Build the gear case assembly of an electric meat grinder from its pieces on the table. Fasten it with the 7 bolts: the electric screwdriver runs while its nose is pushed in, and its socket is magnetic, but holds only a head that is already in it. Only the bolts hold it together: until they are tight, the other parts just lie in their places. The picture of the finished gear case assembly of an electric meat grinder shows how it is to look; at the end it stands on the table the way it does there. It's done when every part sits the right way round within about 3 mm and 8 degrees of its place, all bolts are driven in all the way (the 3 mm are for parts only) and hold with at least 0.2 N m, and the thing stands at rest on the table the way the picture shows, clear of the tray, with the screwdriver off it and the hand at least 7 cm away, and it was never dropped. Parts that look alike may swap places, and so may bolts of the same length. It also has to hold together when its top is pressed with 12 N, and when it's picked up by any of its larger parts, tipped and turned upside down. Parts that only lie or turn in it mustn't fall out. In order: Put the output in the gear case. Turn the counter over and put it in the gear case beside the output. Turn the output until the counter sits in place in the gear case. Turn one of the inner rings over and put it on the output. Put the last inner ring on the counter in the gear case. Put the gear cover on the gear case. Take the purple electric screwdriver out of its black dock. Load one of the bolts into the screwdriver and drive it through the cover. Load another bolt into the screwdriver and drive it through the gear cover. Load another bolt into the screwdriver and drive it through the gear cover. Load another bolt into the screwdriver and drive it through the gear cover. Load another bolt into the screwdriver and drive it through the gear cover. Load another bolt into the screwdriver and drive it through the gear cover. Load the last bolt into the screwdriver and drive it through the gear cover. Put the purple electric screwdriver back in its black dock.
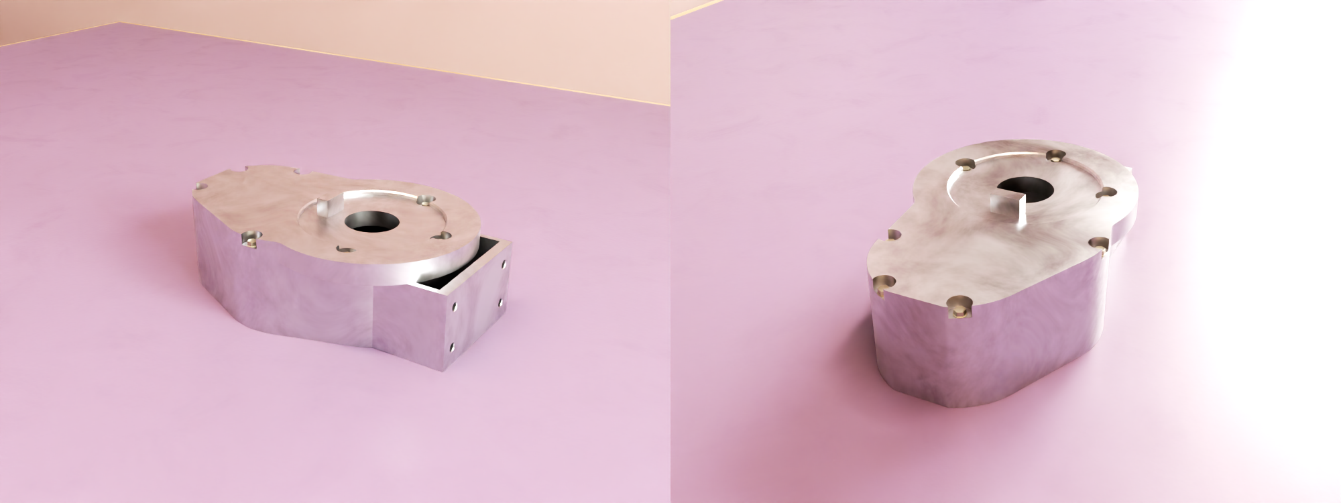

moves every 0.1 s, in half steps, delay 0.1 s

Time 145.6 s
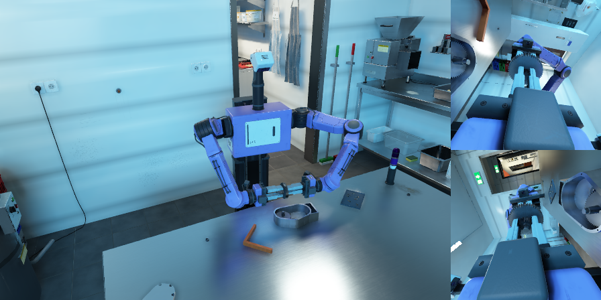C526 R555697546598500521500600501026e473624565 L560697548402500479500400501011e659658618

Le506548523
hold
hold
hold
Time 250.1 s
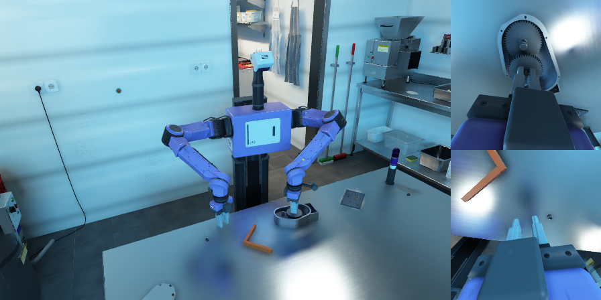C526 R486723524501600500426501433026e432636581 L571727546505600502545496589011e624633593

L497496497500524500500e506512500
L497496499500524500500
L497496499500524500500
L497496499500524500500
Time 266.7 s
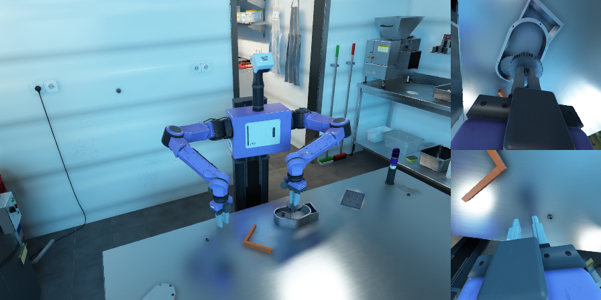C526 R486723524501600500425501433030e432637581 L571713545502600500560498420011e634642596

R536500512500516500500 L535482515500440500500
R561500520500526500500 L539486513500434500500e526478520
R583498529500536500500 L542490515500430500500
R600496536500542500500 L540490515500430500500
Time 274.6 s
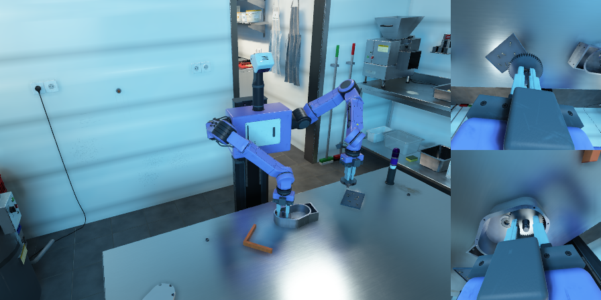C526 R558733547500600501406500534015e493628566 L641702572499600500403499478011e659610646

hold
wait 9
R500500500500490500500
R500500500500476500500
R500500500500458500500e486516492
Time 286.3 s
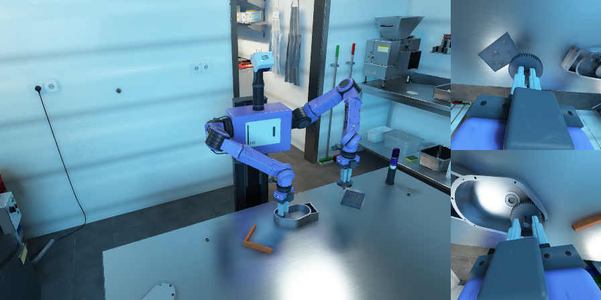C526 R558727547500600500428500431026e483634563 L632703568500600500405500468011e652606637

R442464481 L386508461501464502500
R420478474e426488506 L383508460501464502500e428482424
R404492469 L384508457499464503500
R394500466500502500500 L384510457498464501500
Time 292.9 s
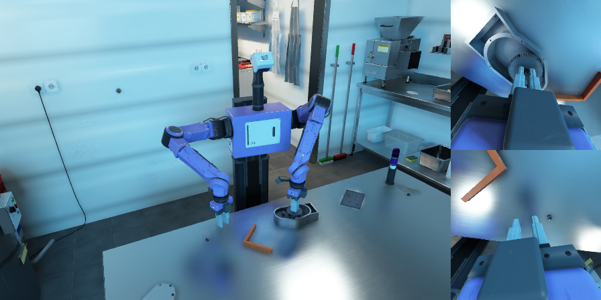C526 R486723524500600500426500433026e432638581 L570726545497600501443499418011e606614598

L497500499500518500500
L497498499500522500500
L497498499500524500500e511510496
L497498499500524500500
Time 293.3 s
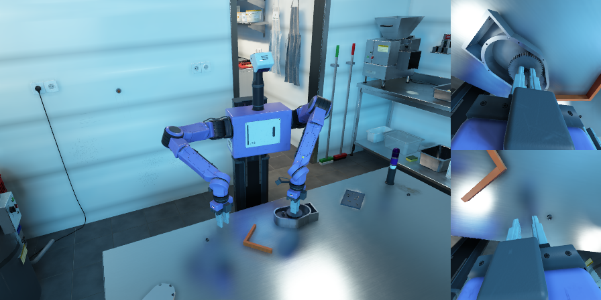C526 R486723524500600500426500433026e432638581 L570727545497600502435499424011e607616597

L496496499500524500500
L495494498500522500500
L496494499500520500500
L497496499
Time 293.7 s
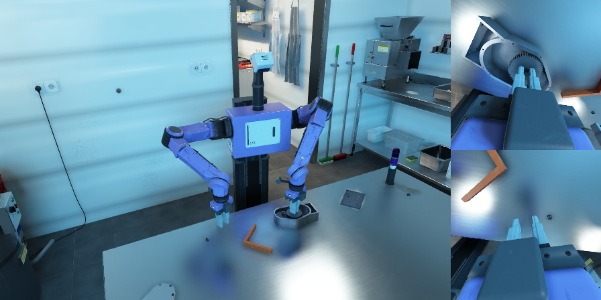C526 R486723524500600500426500433026e432638581 L569727545498600502425500434011e608617596

hold
hold
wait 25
L501496502498502501500
L499498503498504501500
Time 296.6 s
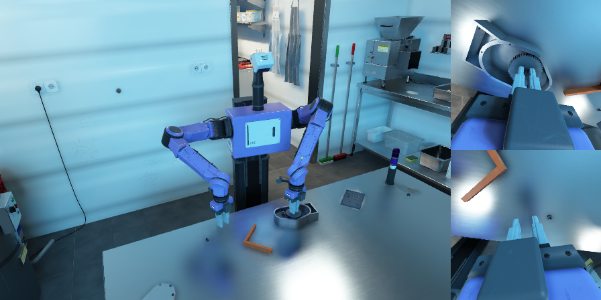C526 R486723524500600500426500433026e432638581 L569727545498600502422500437011e608617596

hold
L498500501
L500502500
L500502500
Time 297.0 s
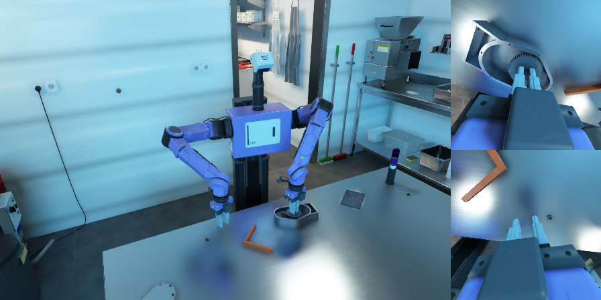C526 R486723524500600500426500433026e432638581 L569727545498600502421499438011e608617596

L501502502501496502500
L501498502500494500500
L501498502500496500500
L499498503500504500500
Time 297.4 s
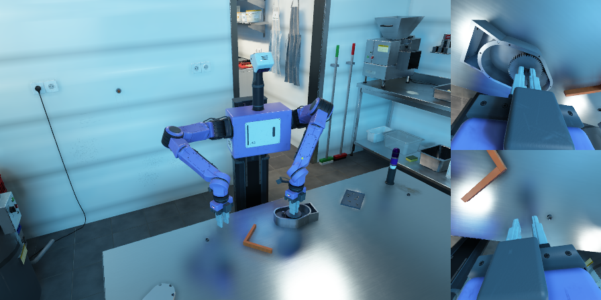C526 R486723524500600500426500433026e432638581 L569728545497600502423499437011e608618596

L498498501500510500500
L498498501500512500500
hold
L500498500500502500500
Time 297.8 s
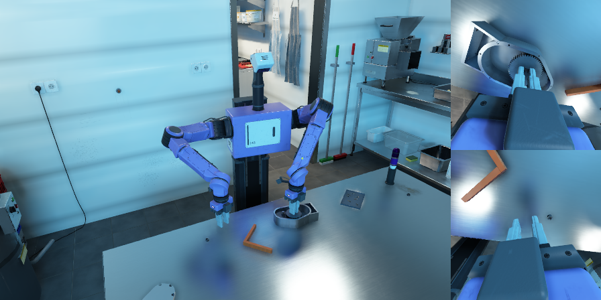C526 R486723524500600500426500433026e432638581 L569728545497600502420499440011e608618596

L500500500500494500500
L501500502500486500500
L501500502500486500500
L500500500500492500500
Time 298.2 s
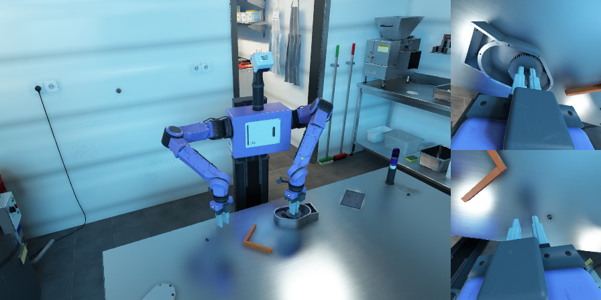C526 R486723524500600500426500433026e432638581 L569728545497600501422499437011e608618596

L498500501502502499500
L500502500502506499500
L500502500500508500500
Le508508497
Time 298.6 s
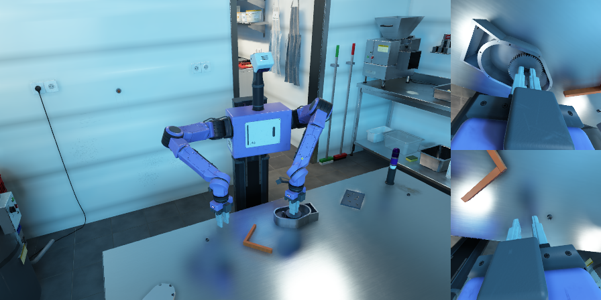C526 R486722524500600500426500433026e432638581 L569728545497600502422499437011e608618596

hold
hold
hold
hold
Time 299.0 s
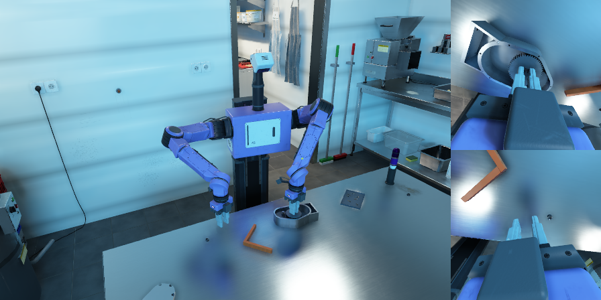C526 R486722524500600500426500433026e432638581 L569728545497600502421499438011e609619596

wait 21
L498498501
L498494501498498501500
L498492501
hold
L498494501500496500500
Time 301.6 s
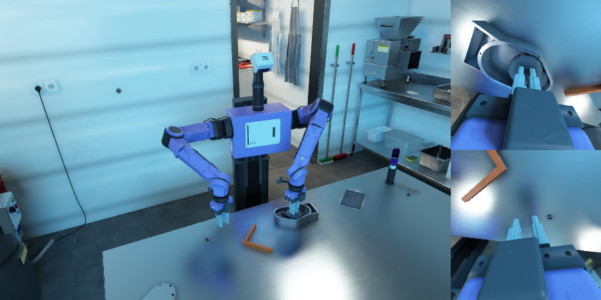C526 R486723524500600500426500433026e432638581 L569727545497600501422499438011e608618596

L499498503
L498500501500502500500
L498500501500508500500
L500498500500510500500
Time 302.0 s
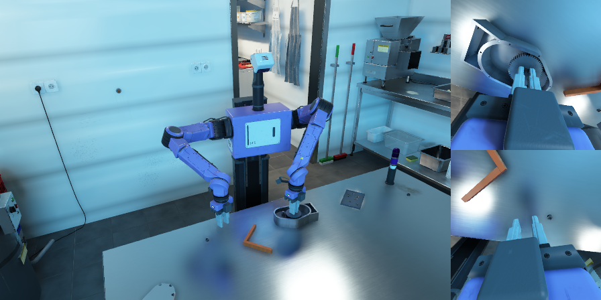C526 R486723524500600500426500433026e432638581 L569728545498600501422499438011e608618596

hold
L500498500500498500500
L501498502500490500500
L501498502500486500500
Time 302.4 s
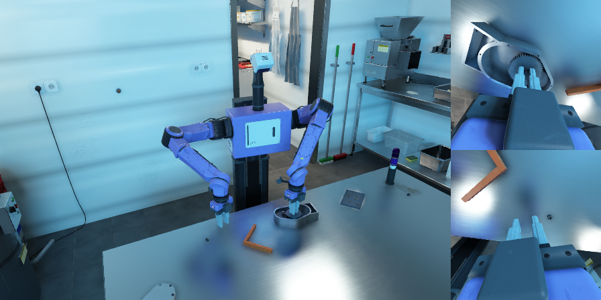C526 R486723524500600500426500433026e432638581 L569727545498600502421499439011e608618596

L499498503500488500500
L498498501500498500500
L498500501500508500500
L498500501500516500500
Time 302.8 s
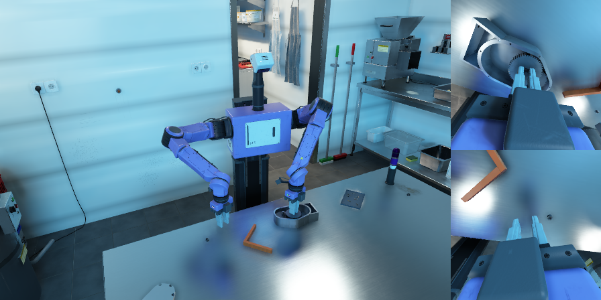C526 R486723524500600500426500433026e432638581 L569728545498600501424499435011e607618596

L500500500500518500500
L500502500500506500500
L498504501500494500500
hold
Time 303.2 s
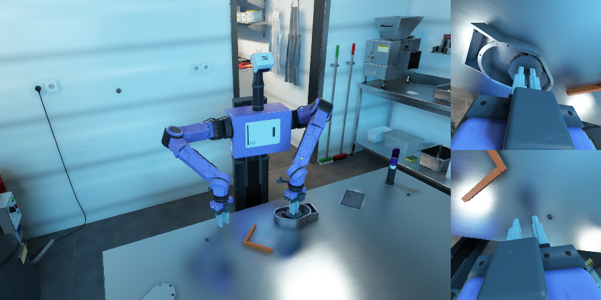C526 R486722524500600500426500433026e432638581 L569728545498600501420499441011e608618596

hold
L498504501501498502500
hold
hold
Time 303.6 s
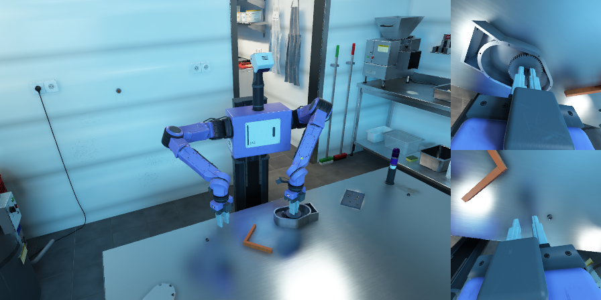C526 R486722524500600500426500433026e432638581 L569728545498600501422499438011e607618596

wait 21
L498502501
L498498501498498501500
L498494501
hold
hold
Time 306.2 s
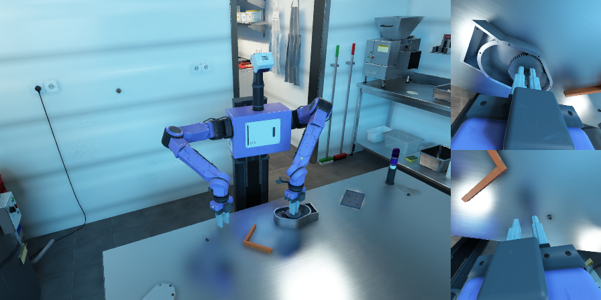C526 R486723524500600500426500433026e432638581 L569728545498600501422499437011e607617596

L500496500501504502500
L500498500
hold
L500498500498496501500
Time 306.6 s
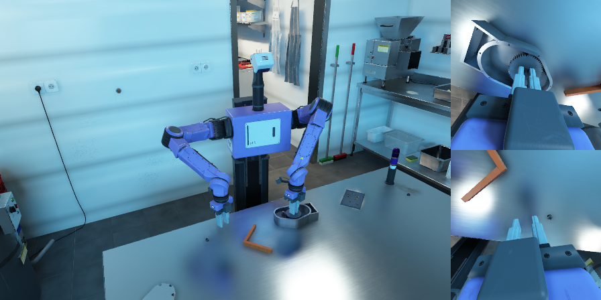C526 R486722524500600500426500433026e432638581 L569727545497600501421498438011e608618596

L501498502498490501500
L501498502500488500500
L499498503
L498498501500500500500e503504497
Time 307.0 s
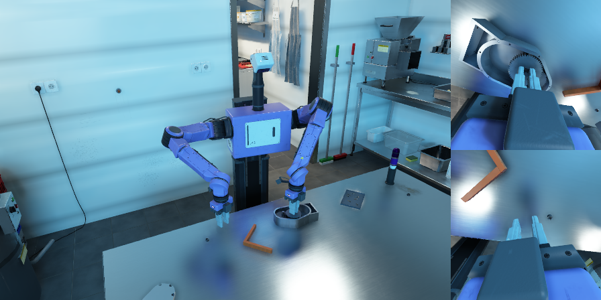C526 R486723524500600500426500433026e432638581 L569728545497600501424498435011e607617596

L498498501500512500500
L497498499500516500500
L499498498500516500500
L499500498500506500500
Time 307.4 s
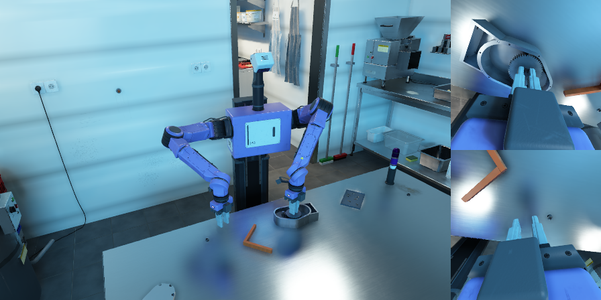C526 R486722524500600500426500433026e432638581 L569728545497600501421499439011e608618596

L500500500498492501500
L500502500498486501500
L499504503498492501500
L498504501
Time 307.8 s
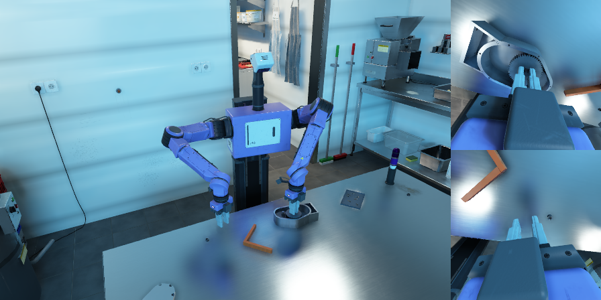C526 R486722524500600500426500433026e432638581 L569728545497600500423498436011e608618596

hold
L498498501
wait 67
L498500501
L498502501498498501500
L498504501
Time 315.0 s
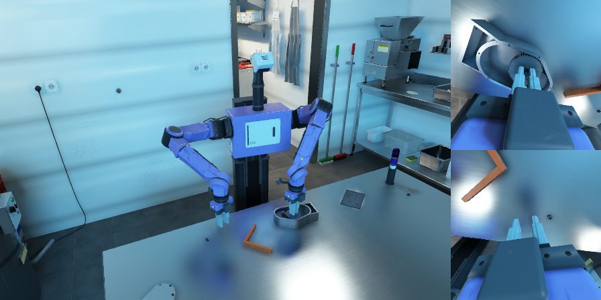C526 R486722524500600500426500433026e432638581 L569729545497600500423498436011e607618596

L498506501
L500500500
L500500500500500500515
L500498500500500500511
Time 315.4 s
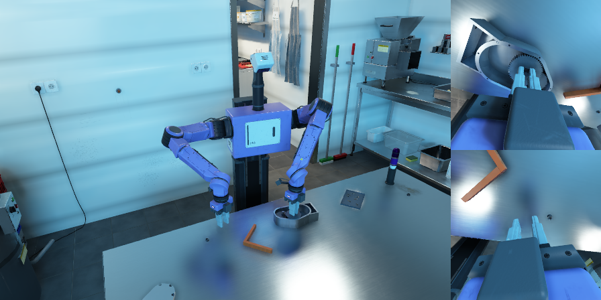C526 R486722524500600500426500433026e432638581 L569729545497600500423498436011e607618596

hold
hold
hold
hold
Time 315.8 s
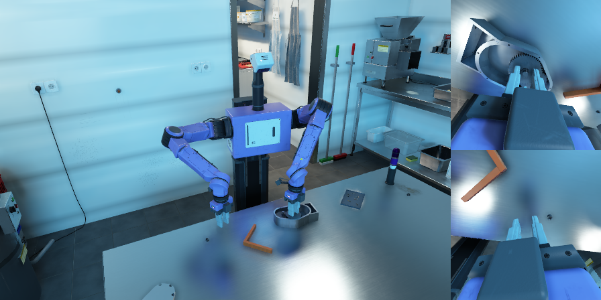C526 R486723524500600500426500433026e432638581 L569729545497600500423498436023e607618596

R500500500500502500506
R493502498500508500500 L500492500
R482504496500518500500 L501482502503502501500
R463508492500536500500 L501466502499502503500
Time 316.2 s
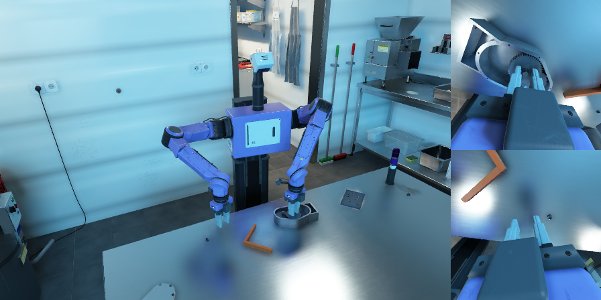C526 R486723524500600500424500435032e431638581 L569728545497600500423498436022e607617596

R446514486500554500500 L503454501496502506505
R432520484500568500500e477514519 L503448501487506516500e551468528
R424524483500574500500 L505450502479510529497
R431530487500566500500 L506456504466516546500
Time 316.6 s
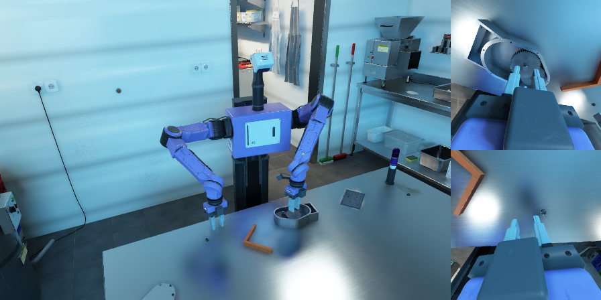C526 R476725522500600500407500462032e428640584 L569721545492600495422491438027e615612601

R447534489500552500500 L509460507458520560500
R468532493500534500500 L506462511454524572500
R483526495 L506460511453526577500
R495516498 L506460511457526580500
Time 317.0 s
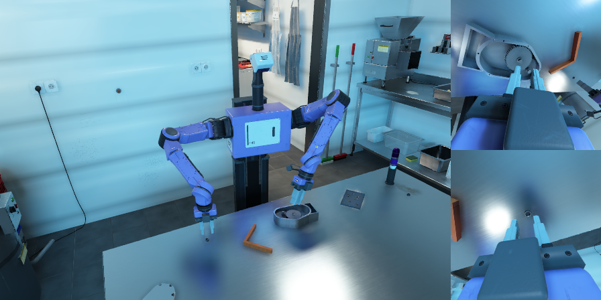C526 R467731520501600500400501491032e427641585 L570714546456587476426450455024e644619612

L513458512459524579500
R500502500 L523456515463524579500e607700608
L528454518466522581500e562666594
L526452518468522582500
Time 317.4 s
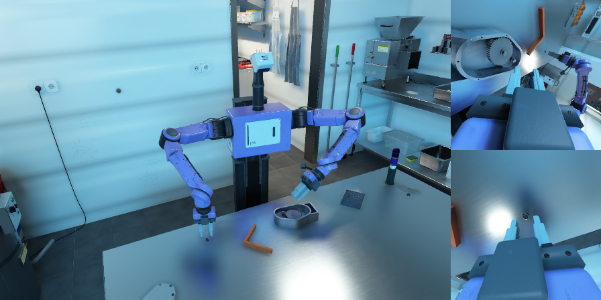C526 R467732519501600500400501492032e427642585 L572706549419551470453414480024e666652628

L523454517473520578500
L522464513478516563500
L518474508486512548500
L510484505491508529500
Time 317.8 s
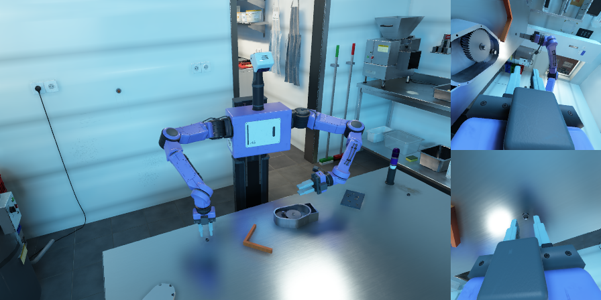C526 R467732519501600500400501492032e427641585 L576699552404510475490401497024e667666635

hold
L499496503498502507500
hold
L498500501
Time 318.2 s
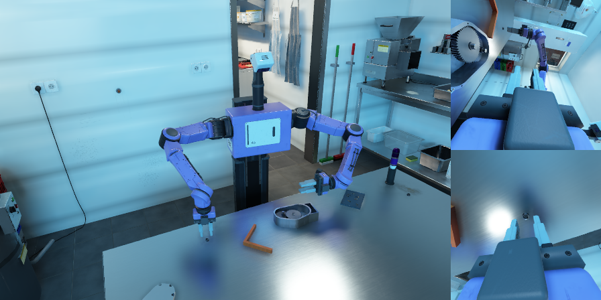C526 R467732519501600500400501492032e427641585 L577698552403501478499400500024e666668634

hold
hold
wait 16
R500504500
R499512503
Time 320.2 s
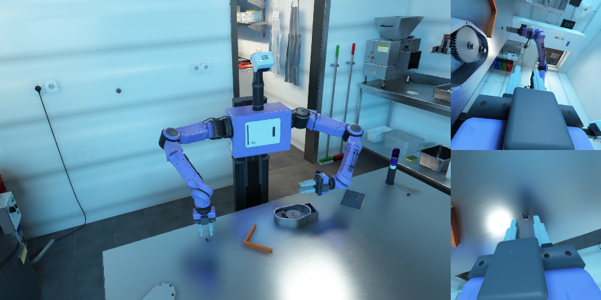C526 R467732519501600500400501492032e427641584 L576698552402500478500400500024e666669634

R499522503
R499534503
R501538502
R501532502
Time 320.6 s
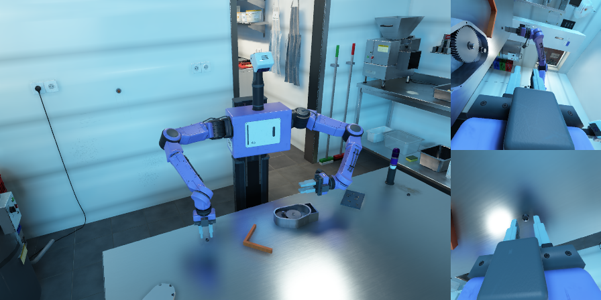C526 R467737520501600500400501492032e428643583 L576698552402500478500400500024e666669634

R501520502
hold
R500504500
hold
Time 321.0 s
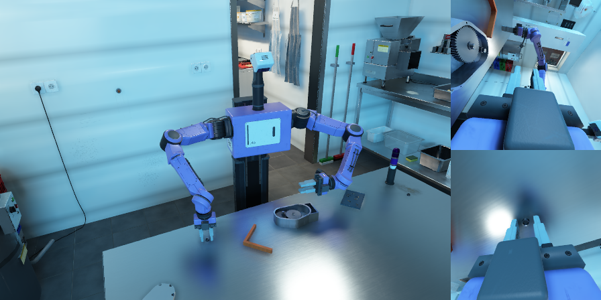C526 R467740520501600500400501492032e429643582 L576698552402500478500400500024e666669634

R500500500500500500497
hold
hold
R500500500500500500497
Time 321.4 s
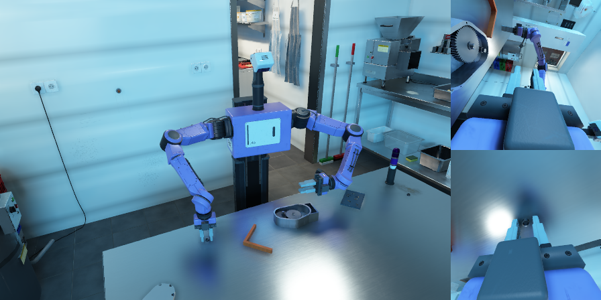C526 R467740520501600500400501492029e429643582 L576698552402500478500400500024e666669634

hold
R500500500500500500497
hold
R500500500500500500497
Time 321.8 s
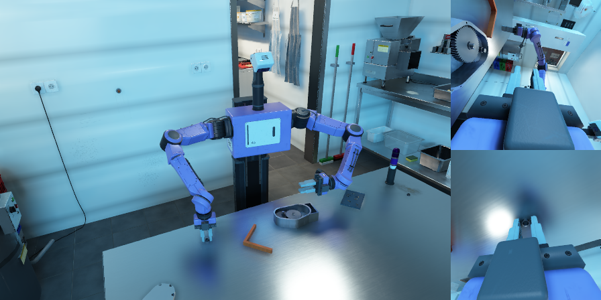C526 R467740520501600500400501492023e429643582 L576698552402500478500400500024e666669634

hold
R500500500500500500497
hold
R501500502500500500497
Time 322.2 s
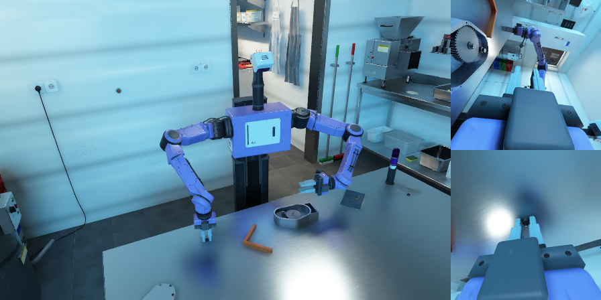C526 R467740520501600500400501492017e429643582 L576698552402500478500400500024e666669634

hold
R500500500500500500497
hold
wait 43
R500496500e495506504 L491498499
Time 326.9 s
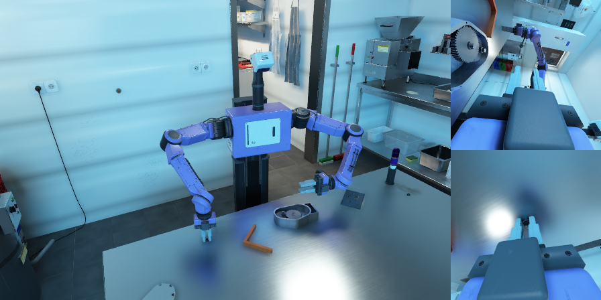C526 R467740520501600500400501492016e429643582 L576698552402500478500400500024e666669634

R500488500 L480498497
R504476501499500498500 L463498492
R510464503501500496500 L452500490
R528456507502500487500 L451500488
